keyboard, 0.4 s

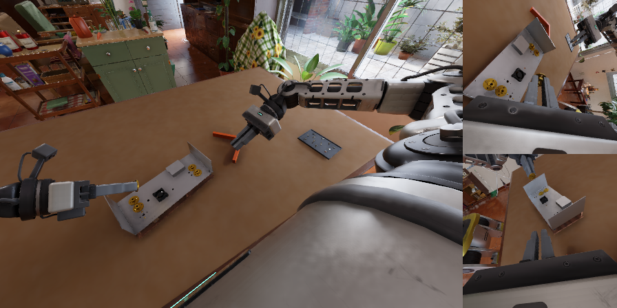R 15 330 315, -73 49 -48, -47 15 87, 7. L -240 329 176, 70 55 45, 71 -61 -35, 10. Base. Head -33 50. Camera 472, 0 77 64, 100 0 0

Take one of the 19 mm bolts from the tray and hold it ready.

R> d88 f23 w33 i15 q6 l8 L> a2 f20 s8 i13 e24 j27 x9
